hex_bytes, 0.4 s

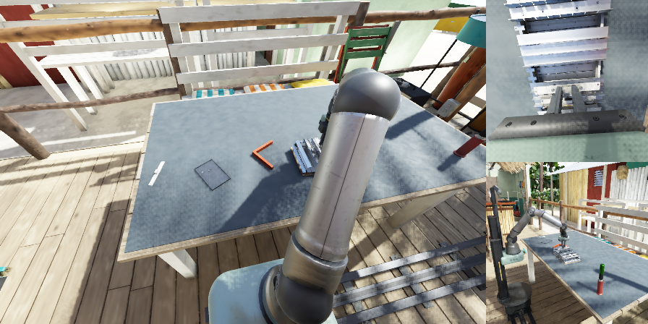R 351 534 585, -1 100 0, 12 0 -99, 17. Base. Camera 630, 0 74 67, 100 0 0

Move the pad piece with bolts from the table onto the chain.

7FE7FA85F800800800E62800800800
